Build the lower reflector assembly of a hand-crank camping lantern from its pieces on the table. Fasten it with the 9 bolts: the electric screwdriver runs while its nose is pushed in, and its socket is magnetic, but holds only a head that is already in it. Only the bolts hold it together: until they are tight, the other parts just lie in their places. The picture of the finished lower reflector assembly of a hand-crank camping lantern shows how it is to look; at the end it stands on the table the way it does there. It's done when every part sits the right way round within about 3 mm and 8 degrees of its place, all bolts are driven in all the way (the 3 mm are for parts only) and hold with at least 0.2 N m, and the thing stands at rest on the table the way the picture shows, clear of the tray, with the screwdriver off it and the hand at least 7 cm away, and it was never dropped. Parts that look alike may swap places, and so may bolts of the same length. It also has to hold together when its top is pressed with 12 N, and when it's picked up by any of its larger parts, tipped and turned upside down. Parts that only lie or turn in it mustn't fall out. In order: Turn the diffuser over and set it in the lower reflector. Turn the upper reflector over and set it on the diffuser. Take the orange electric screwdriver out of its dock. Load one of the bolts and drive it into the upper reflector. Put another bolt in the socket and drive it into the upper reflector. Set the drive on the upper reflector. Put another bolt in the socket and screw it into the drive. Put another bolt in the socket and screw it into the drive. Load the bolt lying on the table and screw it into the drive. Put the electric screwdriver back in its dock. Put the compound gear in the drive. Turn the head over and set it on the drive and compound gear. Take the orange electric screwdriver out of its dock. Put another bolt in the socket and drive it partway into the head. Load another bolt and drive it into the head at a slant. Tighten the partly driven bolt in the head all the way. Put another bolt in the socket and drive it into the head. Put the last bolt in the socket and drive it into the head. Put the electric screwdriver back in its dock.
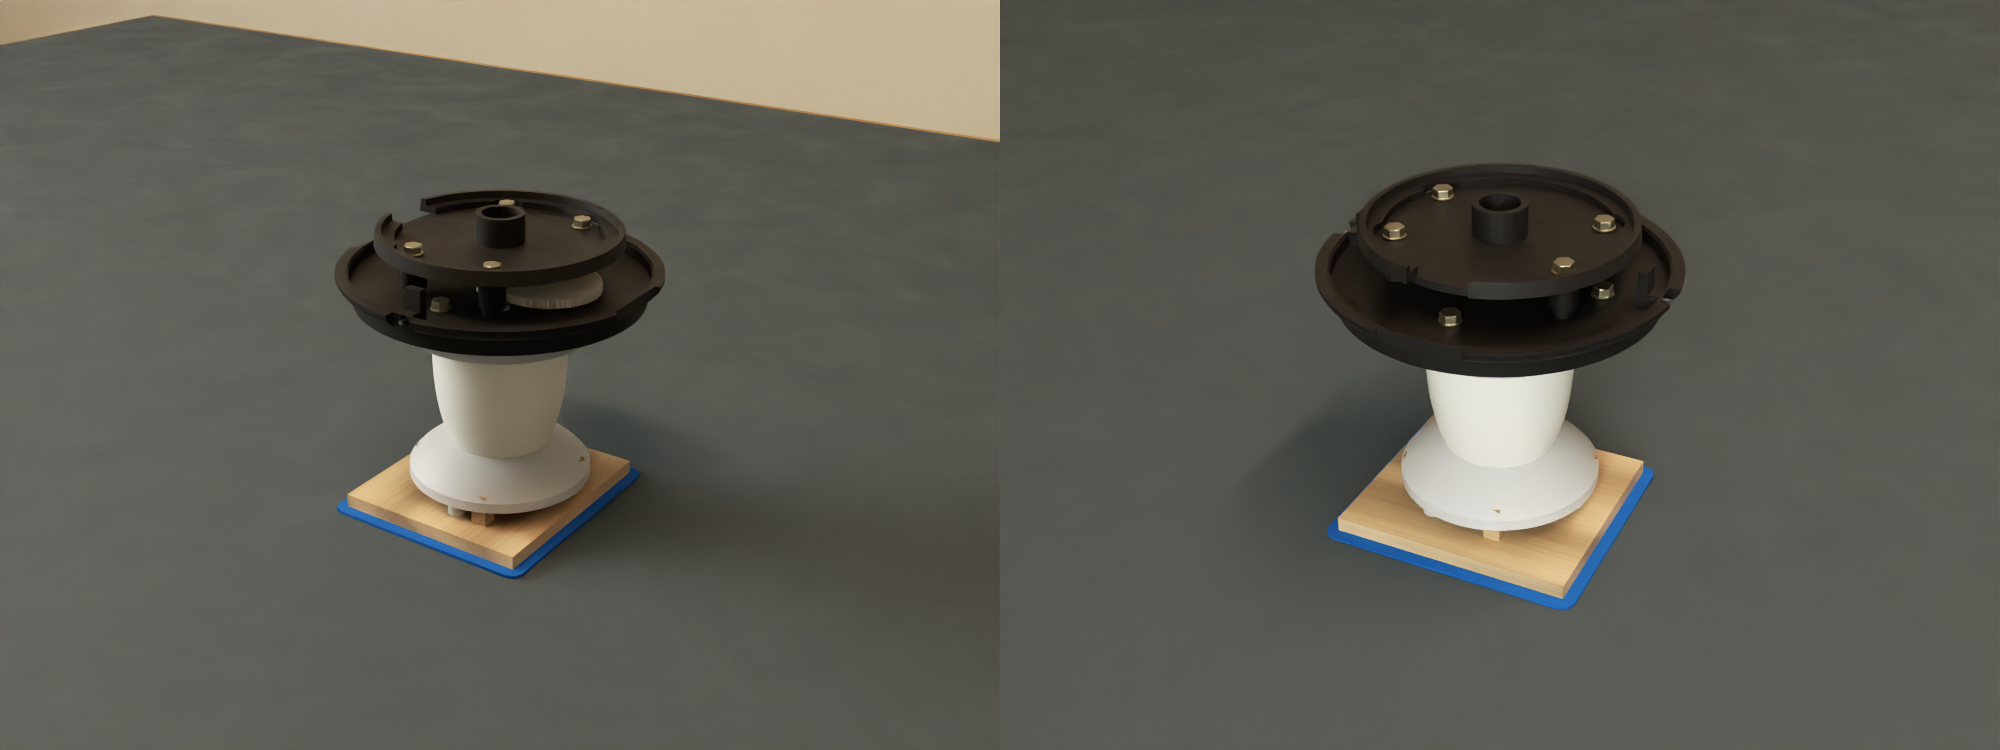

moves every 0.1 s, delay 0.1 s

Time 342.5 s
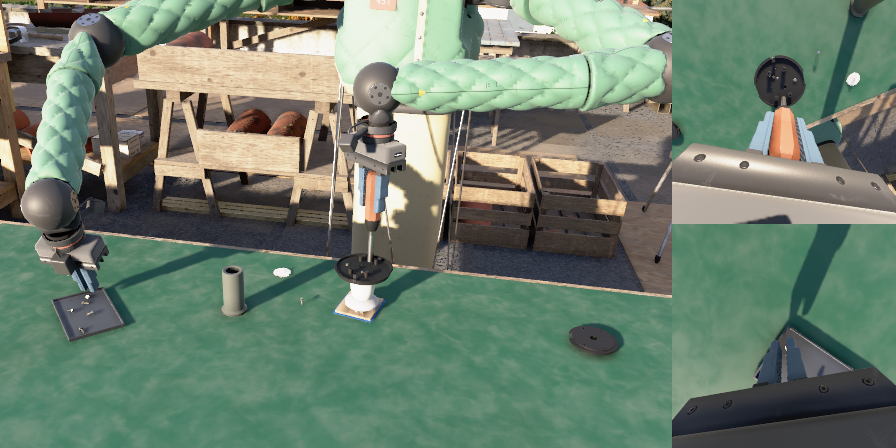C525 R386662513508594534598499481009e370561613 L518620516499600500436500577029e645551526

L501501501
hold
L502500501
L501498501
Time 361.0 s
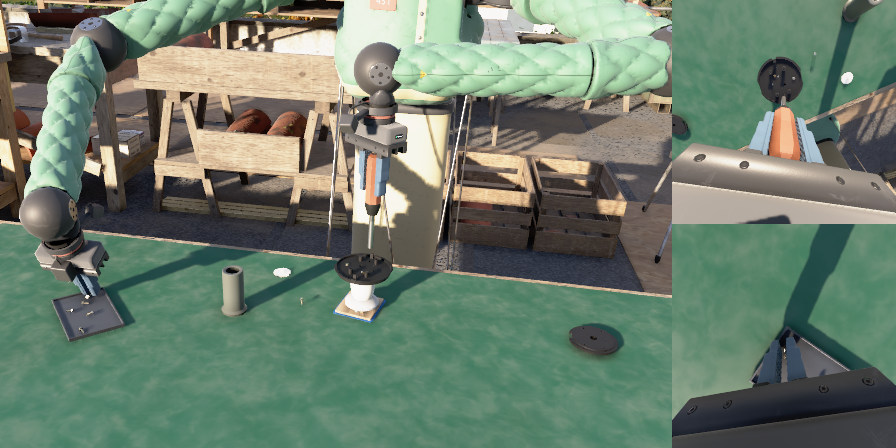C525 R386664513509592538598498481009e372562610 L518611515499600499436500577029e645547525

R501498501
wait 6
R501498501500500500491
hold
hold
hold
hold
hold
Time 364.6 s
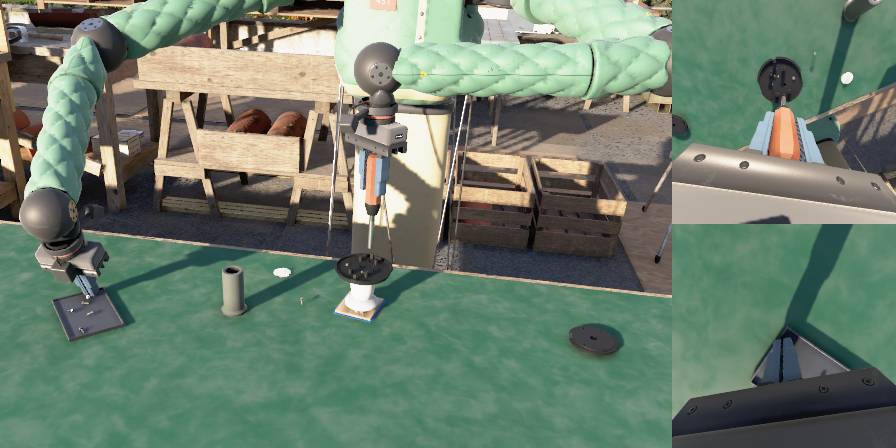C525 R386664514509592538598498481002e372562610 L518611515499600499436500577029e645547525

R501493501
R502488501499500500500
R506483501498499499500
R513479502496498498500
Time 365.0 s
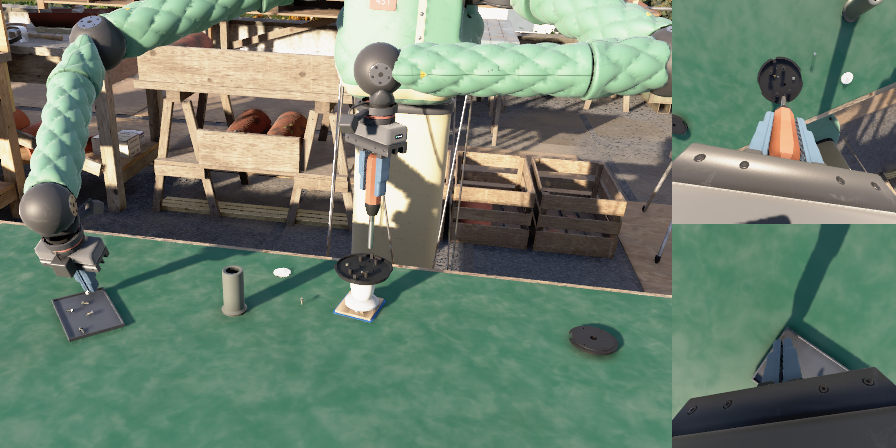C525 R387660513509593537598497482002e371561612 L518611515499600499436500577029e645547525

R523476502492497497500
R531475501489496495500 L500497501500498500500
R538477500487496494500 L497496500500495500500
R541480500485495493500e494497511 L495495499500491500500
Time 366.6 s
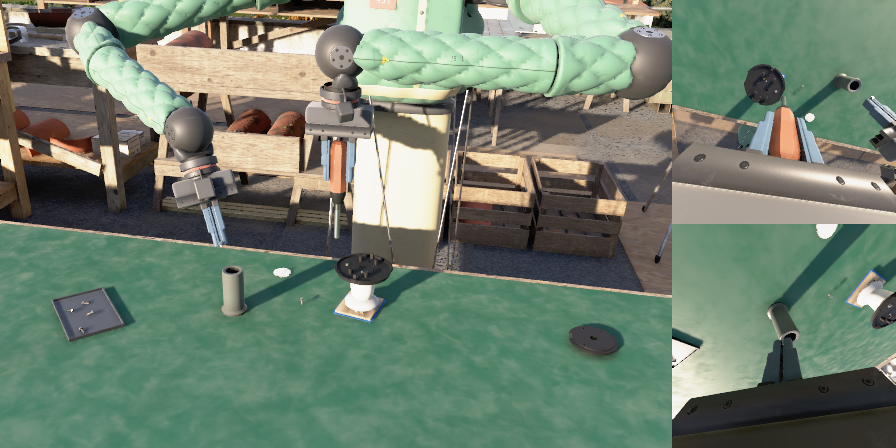C525 R455635511530585457594480528002e362562633 L501604510500600499400500509029e627548521

R542496500482496500500 L488491497499483500500
R541497500483496500500 L488492497499484500500
R542499502482496500500 L487492497500484501500
R541501503483497501500 L487495499500487501500
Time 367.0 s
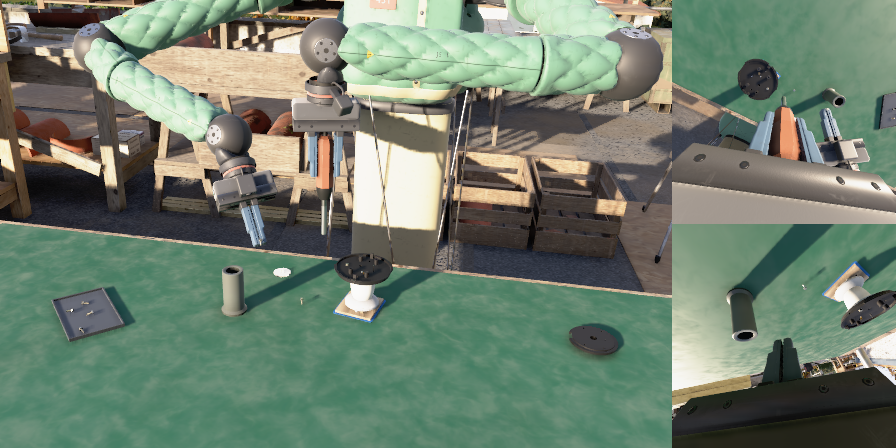C525 R473635511533571438592490538002e366572632 L495601508500600499401500483029e621549520

R537501502484498501500 L488497500500491500500e483501497
R532500502487498501500 L490499501500494500500
R520500501491498500500 L494500501500497500500
R513499501495499500500 L497499502
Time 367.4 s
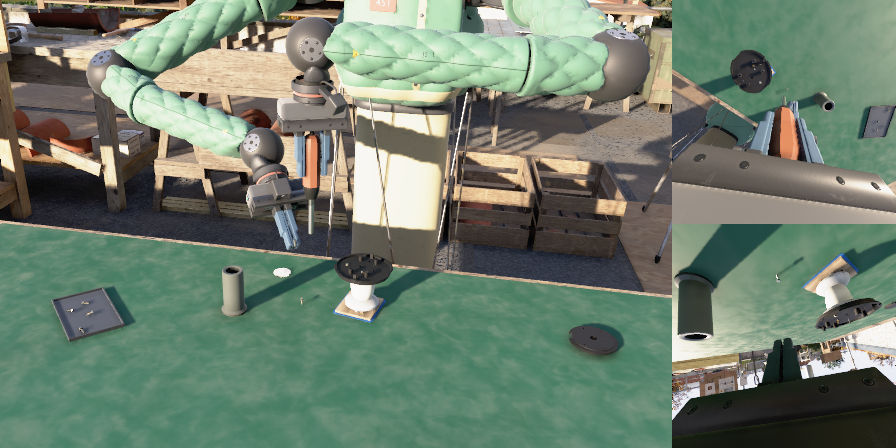C525 R486635511535559427591498542002e371585632 L491601508500600499404500473029e616549520

L499499502
hold
hold
hold
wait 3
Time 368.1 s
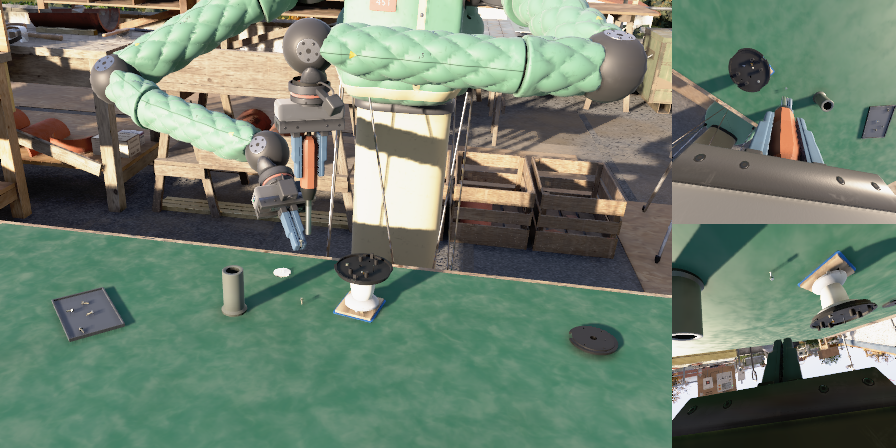C525 R487636511535558426591499542002e372586632 L490602508500600499404500473029e616549520

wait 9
L500498502
L499499502
L498499502
L497500502
L497500502
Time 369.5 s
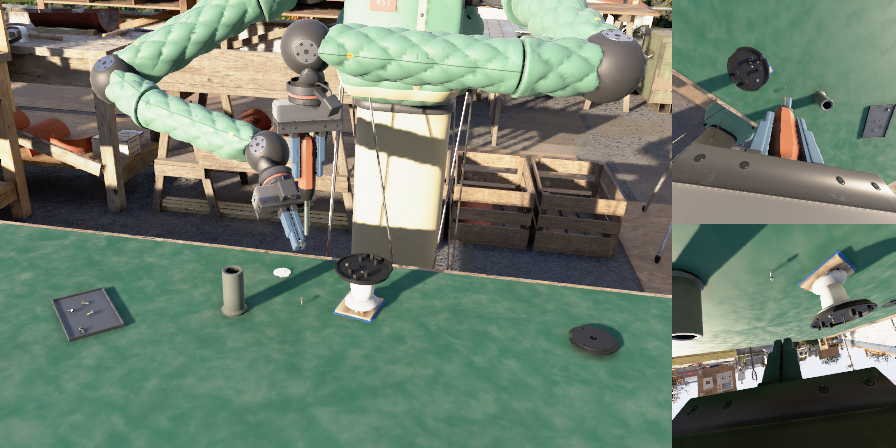C525 R487636511535558426591499542002e372586632 L489602509501600499404500473029e614549520

L497500502
L498500502
R501498501 L499501501
L499501501
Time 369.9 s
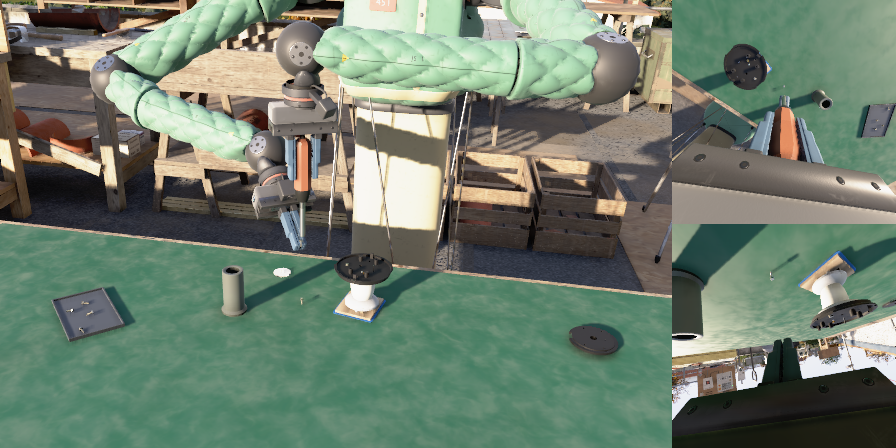C525 R487636511535558426591499542002e372586632 L487603509501600499404500473029e613550520

L500501501
L501502502
L501502501
L501501501
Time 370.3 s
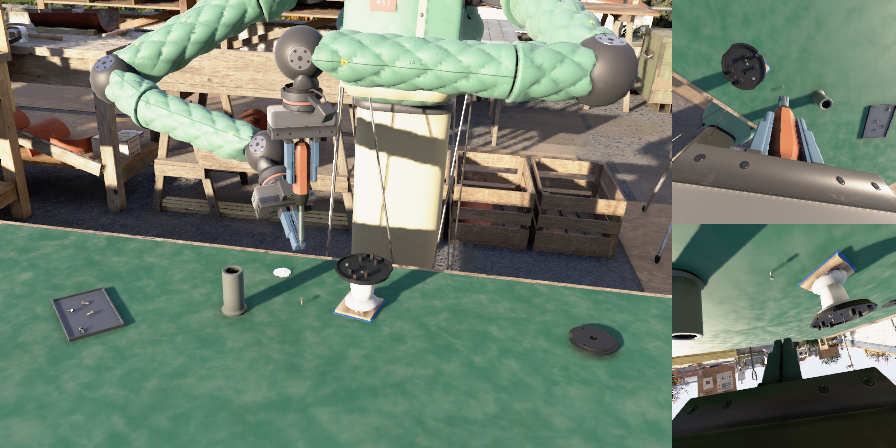C525 R487636511534558426591499542002e372586632 L487605509500600499404500473029e613551520

R502498501499500500500 L502500501
R501498501500500500500 L501497501
hold
hold
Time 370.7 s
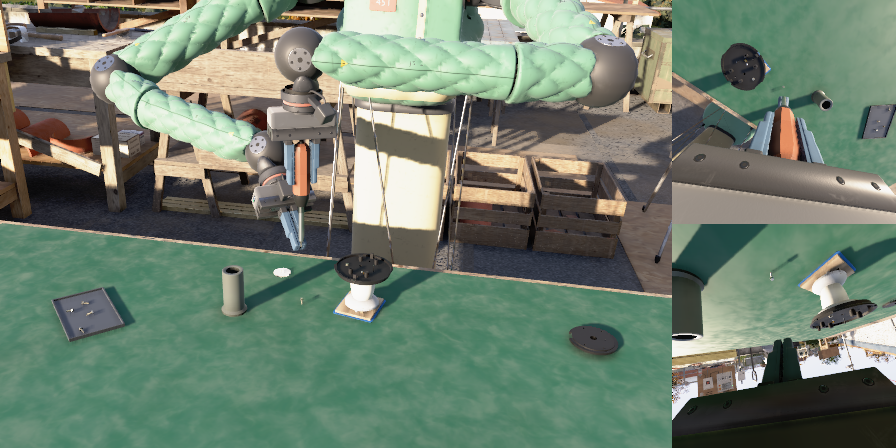C525 R487635511535558426591499542002e372586632 L487605509500600499404500473029e612551520

hold
R501498501
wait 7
L502498502
L503499502
hold
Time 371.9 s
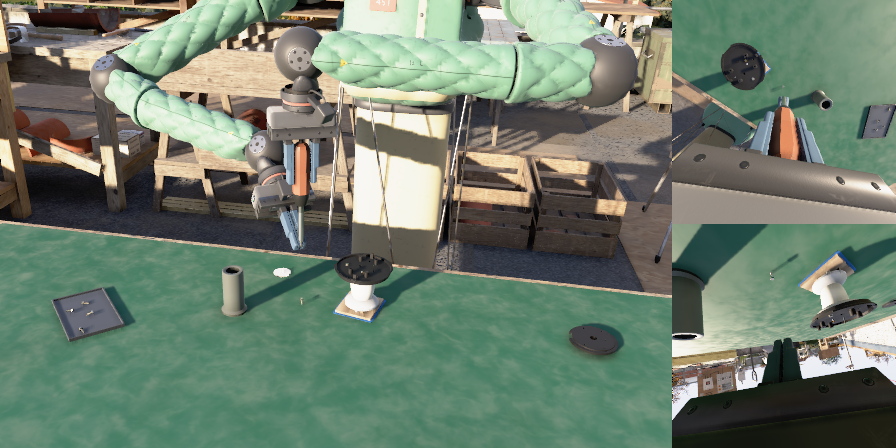C525 R487635511535558426591499542002e372586632 L487605509500600498404500473029e613551520

L501499502
L500499502
L499499501
L499498500
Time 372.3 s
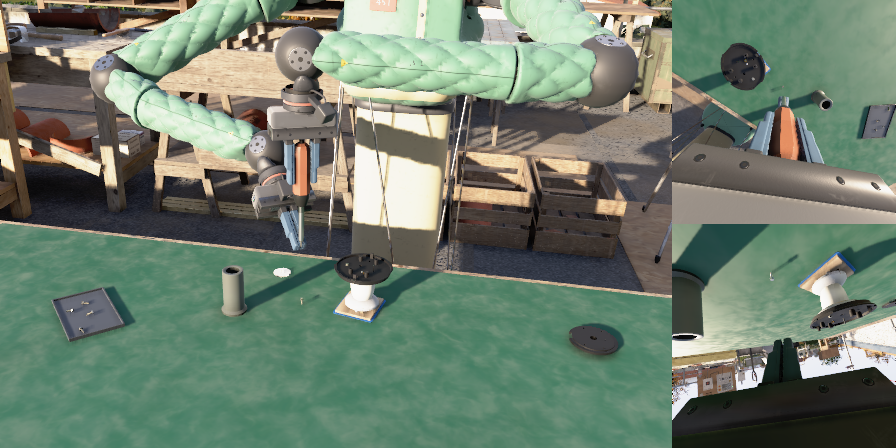C525 R487636511535558426591499542002e372586632 L487605509500600498404500473029e612551520

L501498500
L503499500
L503499501
hold
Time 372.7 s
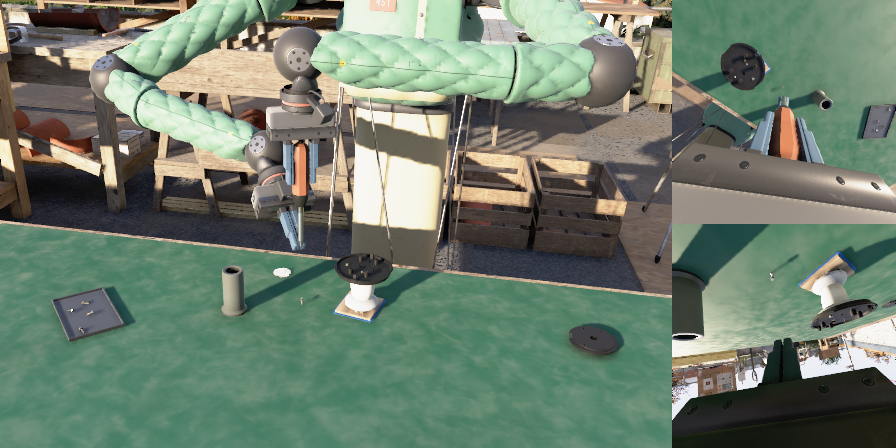C525 R487636511534558426591499542002e372586632 L487605509500600499404500473029e613551520

R501498501499500500500 L501499502
L500499502500503500500
L500499501500510500500
L500499500500516500500
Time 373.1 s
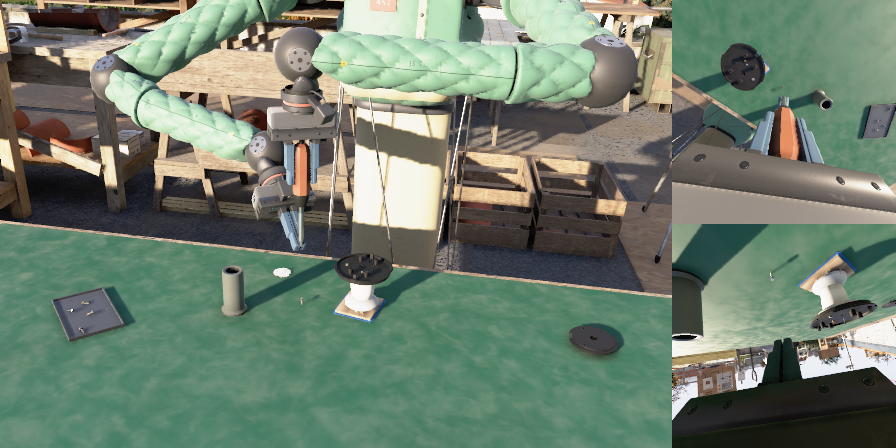C525 R487636511534558426591499542002e372586632 L487605509501600498403500477029e612551520

L501499500500519500500
L502498501500519501500
L503498502500519501500
L502498502500518500500e496497499
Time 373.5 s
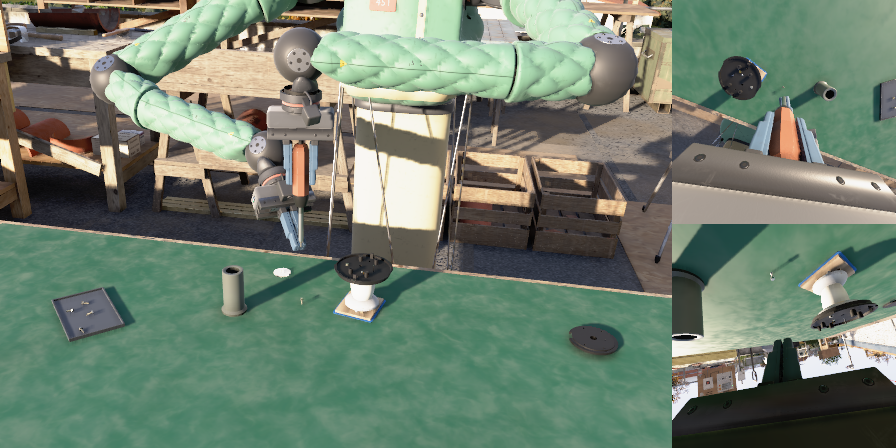C525 R487636511535558426591499542002e372586632 L486605509500600499400500505029e613550520

L500499502500519500500
L499498502500519500500
L500498502500518500500
L500498501501519500500
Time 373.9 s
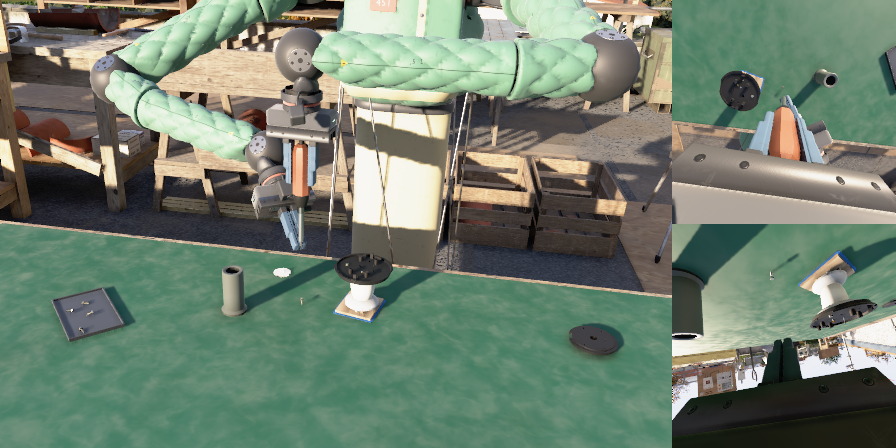C525 R487635511534558426591499542002e372586632 L486606509500600498406500533029e613549519

L501498500501519500500
L502498501500519500500e497497499
L502498502500519500500
L502497502500519500500
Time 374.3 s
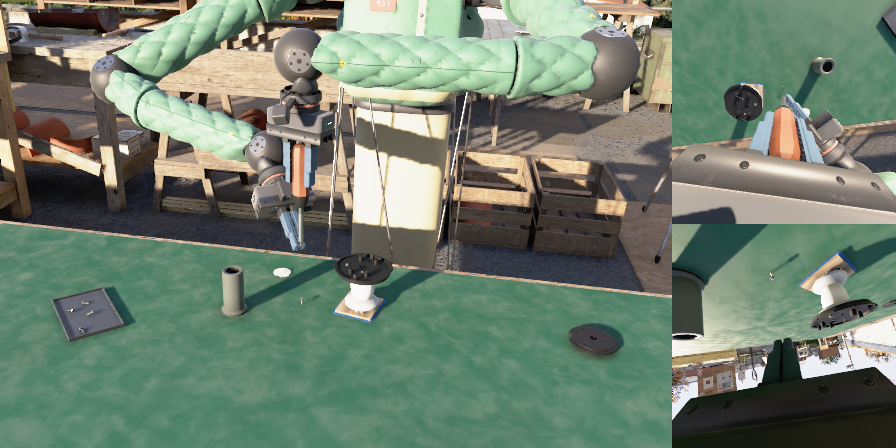C525 R487636511534558426591499542000e372587632 L486606509499600499419500559029e613547519

L501497501500519500500
L501498501500516500500
L501498501500508500500
R501498501
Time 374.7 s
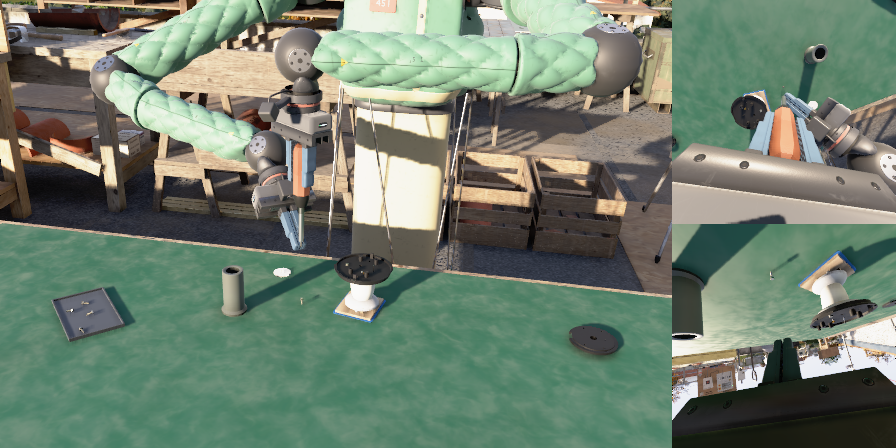C525 R487636511534558426591499542001e372586632 L485606510499600499437500577029e613546519

hold
hold
hold
hold
L501497501
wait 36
L501499501
L501500501
